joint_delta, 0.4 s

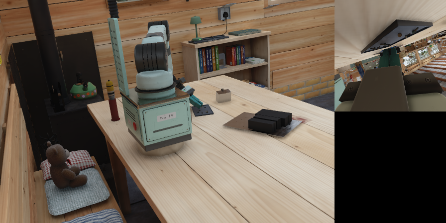R joints -64 76 1 81 -50 73 -9, 328 281 36, 45 -73 -52, 89 43 16, 6. Camera -417 -1296 622, 32 89 -33, 92 -37 -11

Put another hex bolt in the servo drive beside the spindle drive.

R549426460615553359739494
